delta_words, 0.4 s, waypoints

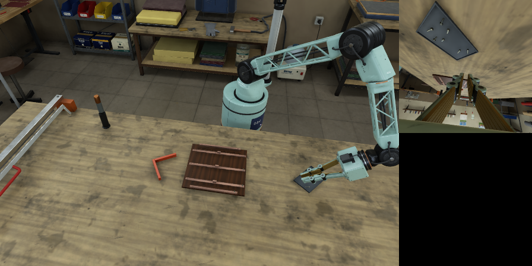R 502 1029 746, -81 58 7, -9 0 -100, 14. Base. Camera 1120, 0 70 71, 100 0 0

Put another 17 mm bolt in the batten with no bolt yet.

R right 46 down 42 away 4 ccw 5 tipleft 9 B500500500
